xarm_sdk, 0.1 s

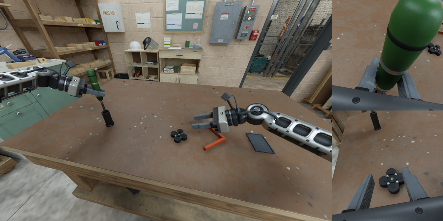R 506 -96 124, 24 87 -43, 96 -27 0, 50. L 601 360 201, 46 -73 -50, -84 -53 0, 32. Base. Camera 128 7 441, 82 6 -57, 8 -100 0
right.set_servo_cartesian([505.5, -96.3, 123.7, 179.8, -64.7, 74.5])
right.set_gripper_position(383)
left.set_servo_cartesian([601.3, 359.5, 201.2, 179.7, -59.7, -57.4])
left.set_gripper_position(244)
base.move(0.0, 0.0, 0.0)

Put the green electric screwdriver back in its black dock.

right.set_servo_cartesian([505.3, -96.2, 123.5, 179.8, -64.8, 74.6])
left.set_servo_cartesian([602.1, 361.6, 171.2, 179.8, -59.7, -57.2])
left.set_gripper_position(166)
